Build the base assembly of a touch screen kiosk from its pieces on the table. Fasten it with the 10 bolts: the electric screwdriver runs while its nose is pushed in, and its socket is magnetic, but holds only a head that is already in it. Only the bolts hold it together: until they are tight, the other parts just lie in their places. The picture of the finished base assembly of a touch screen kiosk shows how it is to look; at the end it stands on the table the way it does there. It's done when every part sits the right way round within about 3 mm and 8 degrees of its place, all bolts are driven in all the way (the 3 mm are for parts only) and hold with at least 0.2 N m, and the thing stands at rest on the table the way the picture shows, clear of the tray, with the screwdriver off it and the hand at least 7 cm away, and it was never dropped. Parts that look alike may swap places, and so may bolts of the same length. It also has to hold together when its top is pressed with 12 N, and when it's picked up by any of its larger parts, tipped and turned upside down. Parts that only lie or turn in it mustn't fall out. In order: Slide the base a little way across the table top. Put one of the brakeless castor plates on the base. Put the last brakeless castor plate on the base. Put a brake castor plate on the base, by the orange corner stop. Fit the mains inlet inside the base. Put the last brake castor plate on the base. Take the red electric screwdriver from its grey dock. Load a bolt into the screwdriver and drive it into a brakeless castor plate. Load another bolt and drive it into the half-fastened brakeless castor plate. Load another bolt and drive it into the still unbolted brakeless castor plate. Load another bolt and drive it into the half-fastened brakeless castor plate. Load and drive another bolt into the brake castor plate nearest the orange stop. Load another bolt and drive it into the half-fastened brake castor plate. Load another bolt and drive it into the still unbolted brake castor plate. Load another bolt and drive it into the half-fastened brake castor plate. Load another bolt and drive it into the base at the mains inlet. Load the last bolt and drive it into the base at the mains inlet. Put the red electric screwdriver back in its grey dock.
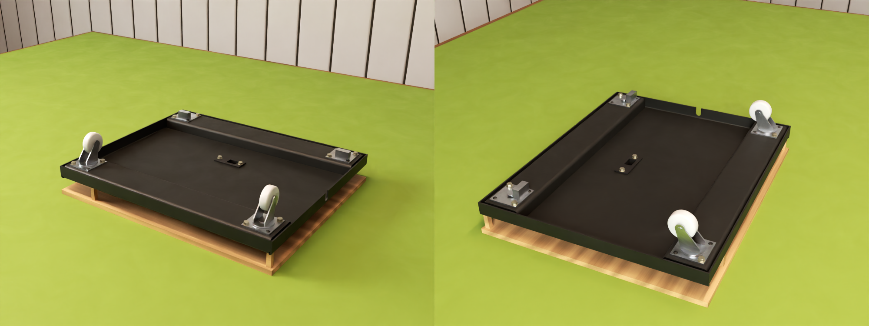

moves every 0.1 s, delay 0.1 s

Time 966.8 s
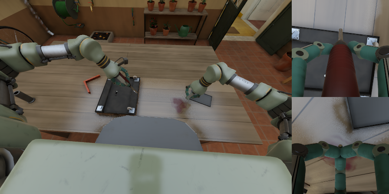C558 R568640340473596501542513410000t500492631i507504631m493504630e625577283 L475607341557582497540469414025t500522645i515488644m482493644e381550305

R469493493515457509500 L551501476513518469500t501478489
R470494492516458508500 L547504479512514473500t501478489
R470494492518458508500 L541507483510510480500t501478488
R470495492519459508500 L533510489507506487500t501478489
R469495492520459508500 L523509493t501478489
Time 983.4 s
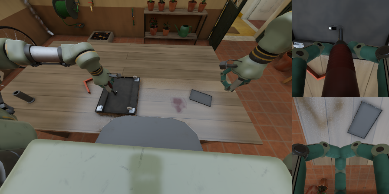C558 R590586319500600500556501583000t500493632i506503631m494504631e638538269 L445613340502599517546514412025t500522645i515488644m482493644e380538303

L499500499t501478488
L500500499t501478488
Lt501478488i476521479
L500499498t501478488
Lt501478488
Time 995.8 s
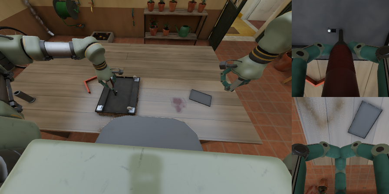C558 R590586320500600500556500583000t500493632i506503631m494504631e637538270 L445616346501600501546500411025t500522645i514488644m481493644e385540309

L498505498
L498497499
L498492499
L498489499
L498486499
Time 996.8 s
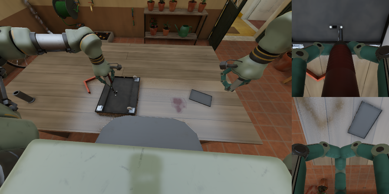C558 R590586319500600500556500583000t500493632i506503631m494504631e638538269 L445608345502600500545500411025t500522645i514487644m481493644e385535308

hold
hold
hold
hold
hold
hold
hold
hold
hold
hold
hold
hold
Lm527513482
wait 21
L500501498
L500507498
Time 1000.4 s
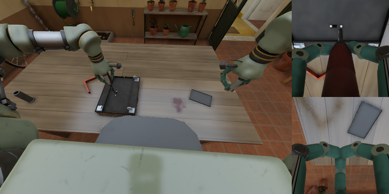C558 R590586319500600500556500583000t500493632i506503631m494504631e638538269 L445606345501600500545499411025t500522645i514487644m481493644e385534307

L501514498
L500517499
L500517499
L500513499
L501512499
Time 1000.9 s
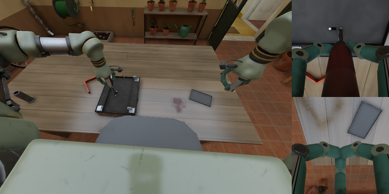C558 R590586319500600500556501583000t500493632i506503631m494504631e638538269 L445613345501600500545499411025t500522645i514487644m481493644e385537308

L500513498
L500514498
Lt500479489
hold
Lm528512483
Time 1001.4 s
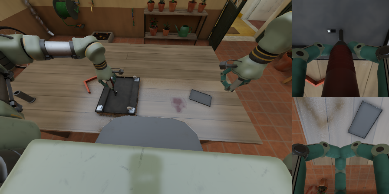C558 R590586320500600500556500583000t500493632i506503631m494504631e637538270 L445616345501600500545500411025t500522645i514487644m481493644e385539310

L499504500
L498497498
L498492497
L499489497
L499487498
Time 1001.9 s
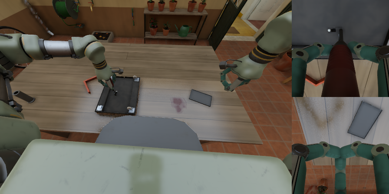C558 R590586320500600500556501583000t500493632i506503631m494504631e637538269 L445615345501600500545499411025t500522645i514487644m481493645e386539309

L500480499m527512482
L499475499
L499476499
L499480499
L500488499499499500500
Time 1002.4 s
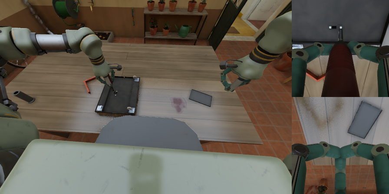C558 R590586319500600500556500583000t500493632i506503631m494504631e638538269 L445607345501600500545500411025t500522645i514487644m481493645e385535307

hold
Li477518482m527513482
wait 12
Li477517482
hold
hold
hold
hold
hold
hold
hold
Lm527514482
hold
hold
hold
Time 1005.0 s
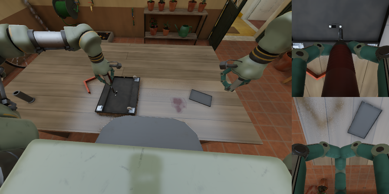C558 R590586319500600500556500583000t500493632i506503631m494504631e638538269 L445606345501600499546499411025t500522645i514487644m481493645e385534307

hold
hold
hold
Li476517482
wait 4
L499504499501501500500
L499510498
L499516498
L500517498
L500515498
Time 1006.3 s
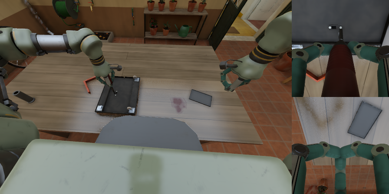C558 R590586319500600500556500583000t500493632i506503631m494504631e638538269 L445611344501600500545499411025t500522645i514487644m481493645e385537308

L500512498e503505503
L499513499
L498515499
L498513500
hold
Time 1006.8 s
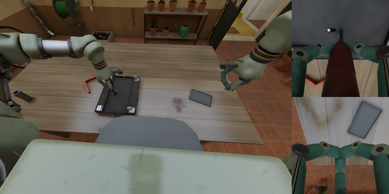C558 R590585320500600500556500583000t500493632i506503631m494504631e637537269 L445615345501600500545500411025t500522645i513487644m481494644e385538309

hold
Li479519482m528510482
L498501498
L499494498
L499490498
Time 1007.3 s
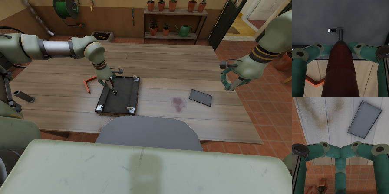C558 R590585320500600500556501583000t500493632i506503631m494504631e637538270 L444615345501600500545499411025t500522645i513486644m481494644e385538309

L500488497
L500483497m527512482
L500476498i477519482
L500475498
L501478498i477518482
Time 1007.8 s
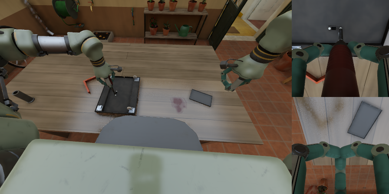C558 R590585319500600500556500583000t500493632i506503631m494504631e638537269 L445610344501600500545500411025t500522645i513486644m481494644e385536308

L501484499
hold
hold
hold
hold
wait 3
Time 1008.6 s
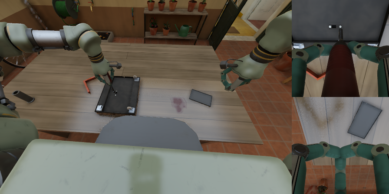C558 R590585319500600500556500583000t500493632i506503631m494504631e638537269 L445605344501600500545499411025t500522645i513486644m481494644e385533307

hold
Lm527513482
hold
hold
hold
hold
hold
hold
Li477517482
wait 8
Lm526513482
hold
hold
hold
hold
Li476517482
hold
hold
hold
L499500499
L499506499
L500513500
L500518499m526514482
L500519500
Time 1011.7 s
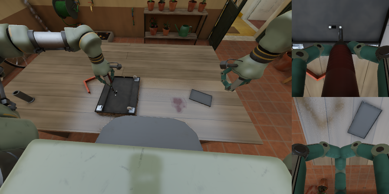C558 R590585319500600500556500583000t500493632i506503631m494504631e638537269 L445608344501600500545499411025t500522645i513486644m481494644e385535308

L500515499
L500513499
L500514500
L499515500
L499514499i477517482m527513482
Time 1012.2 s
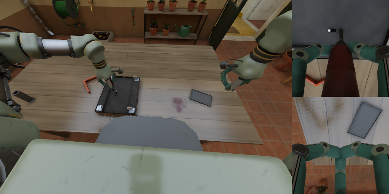C558 R590585319500600500556500583000t500493632i506503631m494504631e637537269 L445615345501600500545500411025t500522645i513486644m480494644e386538309

Li479519482m528510482
Lm529510482
L498507499i480520483
R499499500 L497500498
L497494498
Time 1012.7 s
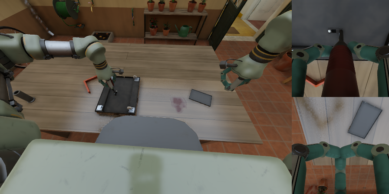C558 R590585320500600500556500583000t500493632i506503631m494504631e637538270 L445616346501600500546500411025t500522645i512486644m480495644e386539310

L497490498500500500500
L498487498
L500482498m528511482
L501475498
L502475497i478519482
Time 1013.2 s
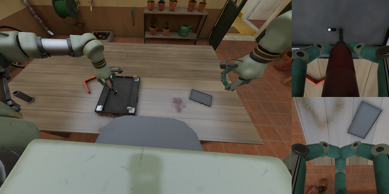C558 R590585319500600499556501583000t500493632i506503631m494504631e638537268 L445613345501600500545499411025t500522645i513486644m480494644e385537308

L501479497
L501486498
hold
hold
hold
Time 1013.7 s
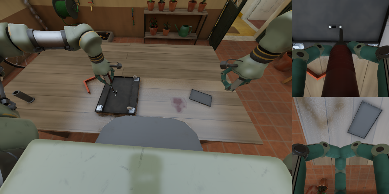C558 R590585319500600500556500583000t500493632i506503631m494504631e638537269 L445606344501600500545500411025t500522645i513486644m480494644e385533307

hold
hold
hold
hold
hold
hold
hold
hold
Lm528512482
hold
hold
hold
Li478518481
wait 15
L499500499m527512483
L499506499
L499512499
L499516499i477518481m527512482
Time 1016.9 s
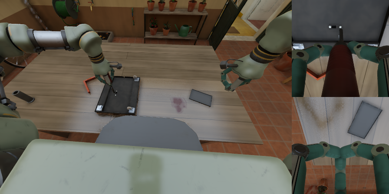C558 R590585319500600500556500583000t500493632i506503631m494504631e638537269 L445606344501600500545500411025t500522645i512486644m480494644e385533308

L499516499
L500514499
L500513499
L499515499501500499500
L498515499
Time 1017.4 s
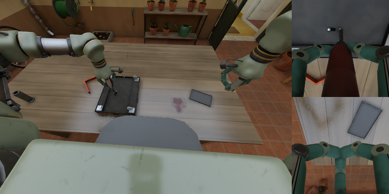C558 R590585319500600500556501583000t500493632i506503631m494504631e638537269 L445613344501600500545499411025t500522645i512485644m480495644e386537308

L498513498
Li480520482m529510482
Li480520483
L498505498
L499498499
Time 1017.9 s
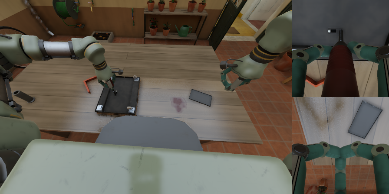C558 R590585320500600500556500583000t500493632i506503631m494504631e637538270 L445616345502600501546500411025t500522645i512485644m480495644e385539309

L499492499
L500489499
L500486499
L500481499i479520482
L500475499
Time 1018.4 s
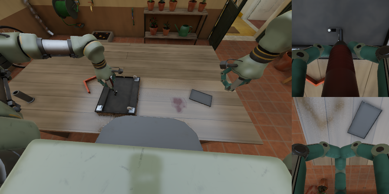C558 R590585319500600499556501583000t500493632i506503631m494504631e638537269 L445614344502600500545499411025t500522645i512485644m480495644e385538308

L500476497
L500480497
hold
hold
hold
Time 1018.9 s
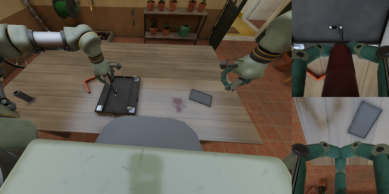C558 R590585319500600500556500583000t500493632i506503631m494504631e638537269 L445606344502600501545500411025t500522645i512485644m480495644e385533307

hold
hold
hold
hold
hold
hold
Li478519482
hold
Lm528511482
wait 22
L500497502500498500500
L500497505500495500500
L500498512500491500500
L501499519500487500500
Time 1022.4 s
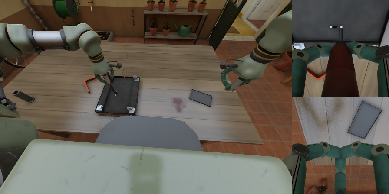C558 R590585319500600500556500583000t500493632i506503631m494504631e638537269 L445606345502600501547500412025t500522645i512485644m480495644e385533307

L501499520500486500500
L501498517500487500500
L501497510500491500500
Lm528512482
L500497501
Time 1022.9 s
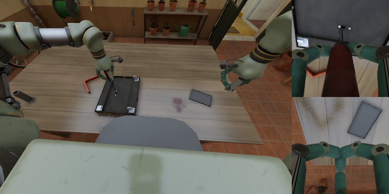C558 R590585319500600500556501583000t500493632i506503631m494504631e638537269 L445606352501600500562499421025t500522645i512485644m480495644e388534310

Li478518481
hold
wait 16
L499501499
L499507499
L499513499
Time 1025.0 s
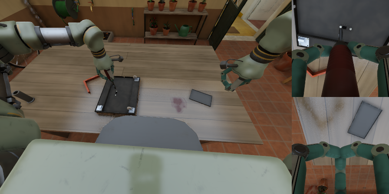C558 R590585319500600500556500583000t500493632i506503631m494504631e638537269 L445606353501600500563499422025t500522645i512485644m480495644e389534310

L499517499m527512482
L499517499
L500513499
L500512499
L501514500
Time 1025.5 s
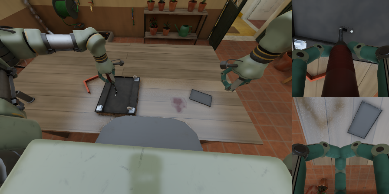C558 R590585319500600500556501583000t500493632i506503631m494504631e638537269 L445613353501600500563499422025t500522645i512485644m480495644e389538311

L500515500
L500512499
hold
Li481521483m530509482
L499506499t500479489
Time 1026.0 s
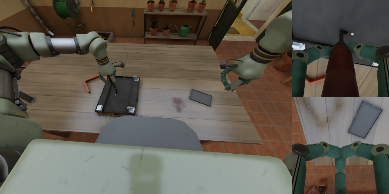C558 R590585320500600500556500583000t500493632i506503631m494504631e637538270 L445616354501600501563500423026t500521645i511484644m479495644e389540313

L499499498
L499494498
L499490498m529510482
L499486498
L500481498i479520482
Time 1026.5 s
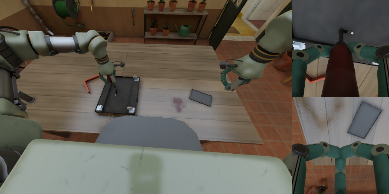C558 R590585320500600499556501583000t500493632i506503631m494504631e637537269 L445614353501600500563499422025t500522645i512485644m480495644e389539312

L500474498
L500475497
L500480498
L499487499
hold
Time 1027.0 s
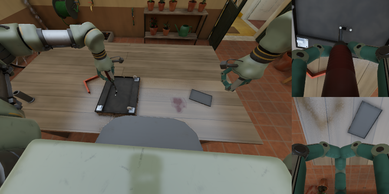C558 R590585319500600500556500583000t500493632i506503631m494504631e638537269 L445607353501600501563500422025t500522645i512485644m480495644e389535311

hold
L500497499
hold
hold
Lm528511482
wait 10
Li478519482
hold
hold
hold
hold
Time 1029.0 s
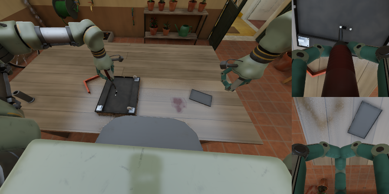C558 R590585319500600500556500583000t500493632i506503631m494504631e638537269 L446606353501600500563499422025t500522645i512485644m480495644e389534310

hold
hold
hold
hold
hold
hold
hold
hold
hold
hold
hold
hold
hold
hold
hold
hold
Li478519481
hold
Lm528512482
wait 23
Lm527512483
hold
hold
hold
hold
hold
hold
hold
hold
hold
hold
hold
hold
hold
hold
hold
B500502500
B500512500
B499527500
L495499499 B499542499
Li477519481 B499552499
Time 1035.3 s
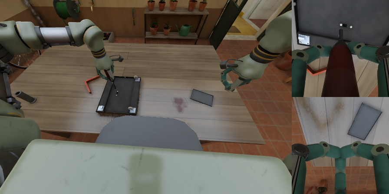C558 R589586319499600500556501583000t500493632i506503631m494504631e634537269 L444605353501600500563500422026t500522645i512485644m480495644e386534310

B499554500
B498549500
B499536500
B499519499
hold
